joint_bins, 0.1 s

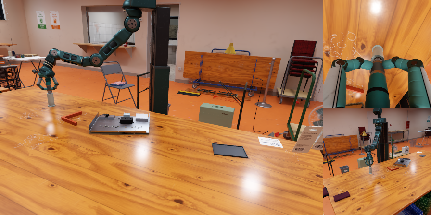R joints 2 39 65 26 -73 139, 640 30 113, -1 0 -100, -78 -62 0, 24, tips 0 -19 136, 19 11 136, -17 10 136. Torso joints 686. Base. Camera 195 1480 494, -22 -92 -34, -98 21 5

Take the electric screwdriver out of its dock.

128 129 134 127 121 131 15 128 128 128 128 128 128 128 128 128 128 128 128 128
